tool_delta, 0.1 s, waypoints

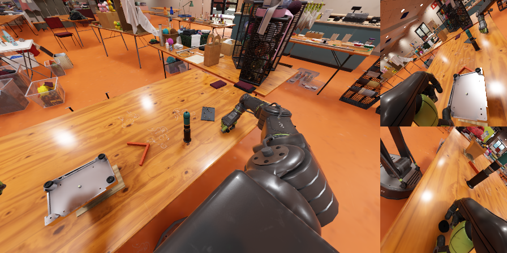R 243 620 543, 0 100 0, -86 0 -51, 21, tips 17 21 106, 17 72 108, 6 43 74, -10 40 66, -21 39 60. L -467 344 71, 9 96 25, -33 26 -91, 21, tips 17 -22 107, 17 -72 108, 7 -44 74, -10 -41 66, -21 -39 59. Base. Head -40 46. Camera 616, 0 73 69, 100 0 0

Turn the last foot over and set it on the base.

R500500502500501500496t500503500i500498500m500500500r500500500l500500500 L500500500501500500501t500500500i500500500m500500500r500500500l500500499 B500500500 E501500
